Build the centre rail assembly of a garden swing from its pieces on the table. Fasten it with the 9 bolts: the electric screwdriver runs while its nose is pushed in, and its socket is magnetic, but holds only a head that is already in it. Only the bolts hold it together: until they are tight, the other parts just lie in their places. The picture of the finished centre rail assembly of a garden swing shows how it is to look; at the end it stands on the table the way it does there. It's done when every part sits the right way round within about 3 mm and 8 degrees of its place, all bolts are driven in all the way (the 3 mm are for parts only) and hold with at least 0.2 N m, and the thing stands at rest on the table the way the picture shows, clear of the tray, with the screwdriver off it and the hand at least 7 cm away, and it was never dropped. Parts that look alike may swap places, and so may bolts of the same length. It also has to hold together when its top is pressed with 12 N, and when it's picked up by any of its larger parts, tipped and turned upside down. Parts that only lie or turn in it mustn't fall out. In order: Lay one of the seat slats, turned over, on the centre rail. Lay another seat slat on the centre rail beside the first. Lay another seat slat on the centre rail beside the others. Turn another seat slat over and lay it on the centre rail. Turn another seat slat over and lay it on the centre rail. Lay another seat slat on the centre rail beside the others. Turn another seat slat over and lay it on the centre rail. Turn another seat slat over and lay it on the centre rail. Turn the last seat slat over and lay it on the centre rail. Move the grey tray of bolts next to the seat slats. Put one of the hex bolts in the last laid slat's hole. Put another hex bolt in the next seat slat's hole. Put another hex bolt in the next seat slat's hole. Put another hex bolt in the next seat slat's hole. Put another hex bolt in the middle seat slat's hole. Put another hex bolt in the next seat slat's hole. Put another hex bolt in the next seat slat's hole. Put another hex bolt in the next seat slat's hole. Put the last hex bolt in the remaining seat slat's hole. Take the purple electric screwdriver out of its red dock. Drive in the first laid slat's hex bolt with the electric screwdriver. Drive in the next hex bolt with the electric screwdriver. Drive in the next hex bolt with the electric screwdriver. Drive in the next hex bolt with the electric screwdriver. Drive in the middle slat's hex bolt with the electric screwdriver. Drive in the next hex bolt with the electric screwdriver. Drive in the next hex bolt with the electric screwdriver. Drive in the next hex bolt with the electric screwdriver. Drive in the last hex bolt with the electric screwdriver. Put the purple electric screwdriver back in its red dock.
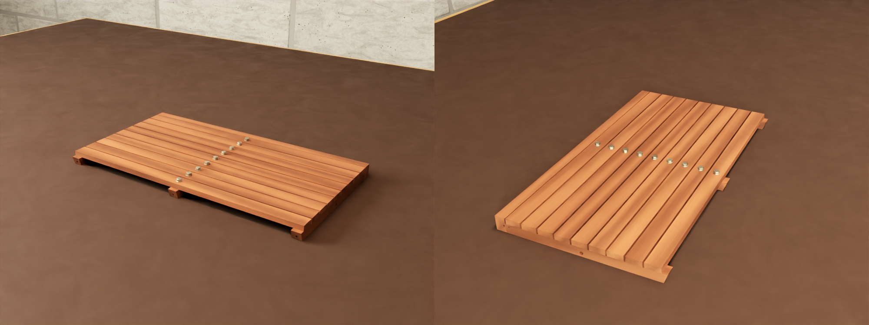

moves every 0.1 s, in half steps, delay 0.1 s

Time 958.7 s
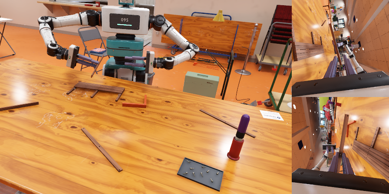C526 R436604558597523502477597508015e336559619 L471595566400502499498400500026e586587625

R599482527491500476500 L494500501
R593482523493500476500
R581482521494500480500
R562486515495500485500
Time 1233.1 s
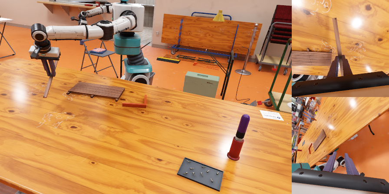C526 R375602682516567428457571556034e414539786 L376609523494589544400497493015e450548527

R501494467469510483497 L477474591524530523500
R501492467469508483507 L482478594523528525500e513504495
R501492467469508483505 L486480595523526525500
R501492467469506481500 L486478595523526527500
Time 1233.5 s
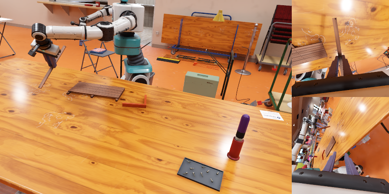C526 R375601674518546413470587540031e413544786 L371603544491579561403478514015e450549527

R501492467467506481500 L484478595523526527500
R501494467468506479500 L483482592523524529500
R501494467470504479500 L485484593522522531500
R501492467471502482500 L487482593522520531500
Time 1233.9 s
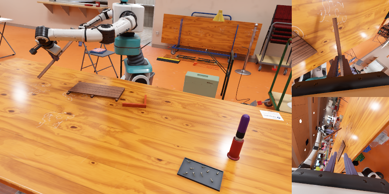C526 R375599667519520404487597518029e411551783 L368598565488565575415455527015e451552527

R501492465473502484497 L490482596522518531500
R502494460478502487500e476532477 L496486597522518533500
R505498454486502491500 L502492597522516533500e508518500
R507498457493502494500 L510498598520514533500
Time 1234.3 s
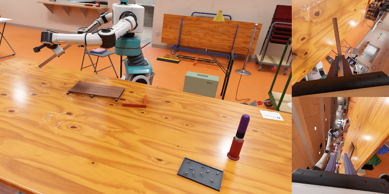C526 R376598658519500402498600500026e406560778 L366595587486549586434431529015e452558528

R508498463 L516500601520512533500
R506500473 L520502602520512533500
R504500482500500500500 L522504603519510535500
R502500492 L521506606519508535500
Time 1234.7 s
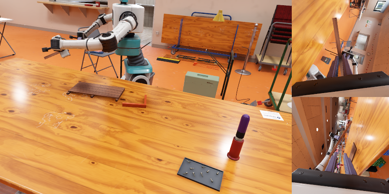C526 R377598650518498402500600498026e402563774 L370594610484532593456413523015e454563528

L521506606519506535500
L522504601517504534500
L522504592517504534500
L518502581516502530500
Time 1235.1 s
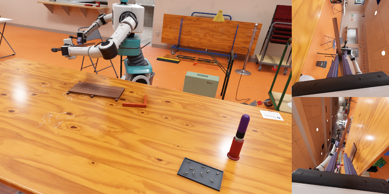C526 R377598650518498402500600498026e402563774 L375595633483514597483402511015e453573532

L513502566514502523500
L509500545509500516500
L506502528504500509500
L504500511501500504500
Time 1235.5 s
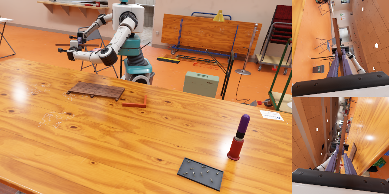C526 R377598650518498402500600498026e402563774 L378595646482503598499400502015e452583538

L502500502
hold
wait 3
B500500501
R501500496500498500500 L501500496 B500500507
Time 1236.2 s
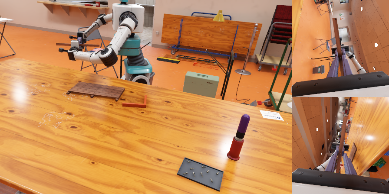C526 R377598650519498402500600498026e402563774 L378595647482502598500400502015e452584538

R500500488500496500500 L502500488500498500500 B500500516
R502500480500494500500 L504500478500494500500 B500500525
R505500475500494500500 L505500475500492500500 B500500534
R506500473500492500500 L507500475500492500500 B500500542
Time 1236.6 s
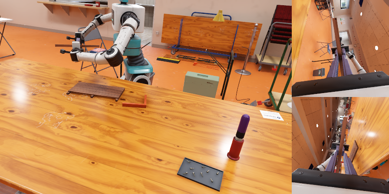C526 R379598641528498404500600498026e395564768 L380595638473503596499400503015e460583536

R505500475500492500500 L507500475502492500500 B500500550
R507500477500494500500 L507500477502494500500 B500500557
R509500477500494500500 L508500479500494500500 B500500563
R508500481500494500500 L510500482500494500500 B500500568
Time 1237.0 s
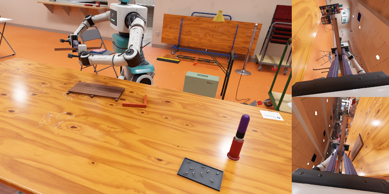C526 R386598620548497412501600497026e377565749 L388595617453502588499400502015e486582534

R507500485500496500500 L509500486 B500500572
R507500487502496500500 L509500488500496500500 B500500575
R506500489 L506500491500496500500 B500500578
R508500491500498500500 L508500493 B500500579
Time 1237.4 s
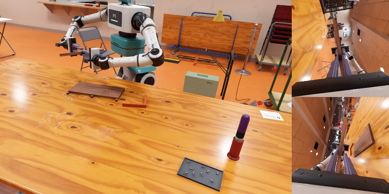C526 R400598598569498428501600498026e360565720 L403595595431503573498400502015e518580539

R505500495 L505500497500498502500 B500500579
B500500578
R500500502 B500500576
R497500504 L497498504502502500500 B500500572
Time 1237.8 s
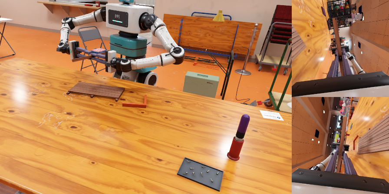C526 R419598580585498448502600498026e349566688 L422595579415502553498400502015e549579553

R493500505500502500500 L493498505 B500500568
R489500506500504500500 L489500506500504500500 B500500563
R486500507500504500500 L487500505 B500500557
R484500507500506500500 L484500507500504500500 B500500550
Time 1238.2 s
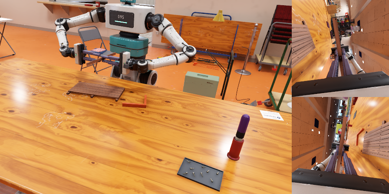C526 R435598571594498465502600499026e346566662 L439595570407502536498400501015e569580570

R482500508500506500500 L482500508500506500500 B500500542
R480500510500506500500 L480500508500508500500 B500500534
R478500510500506500500 L478500508500508498500e480502479 B500500526
R476500509500508500500 L476500507500506498500 B500500517
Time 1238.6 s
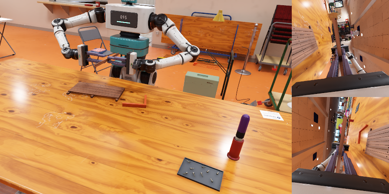C526 R442598568596498472502600499026e345565649 L446595567404502529498400501015e576582581

R476500509500508500500e488490526 L474500509500506500500
R475500511500508500500 L474500509500508500500
R480500510500506500500 L478502508500506500500
R487498503 L489500504498504500500
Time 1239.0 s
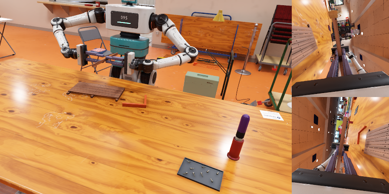C526 R439598569595498468502600499026e343564651 L442595569406502533498400501015e574584580

L496500501
R500500500 L500500500500500500500
L500500500
R500500502
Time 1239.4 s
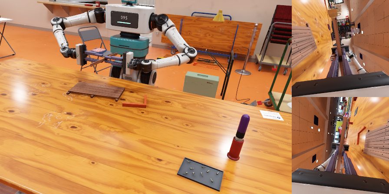C526 R438598570595498468502600499026e343563653 L441595569406502534498400501015e572584579

hold
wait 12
R504500499
R513500495
R518500493
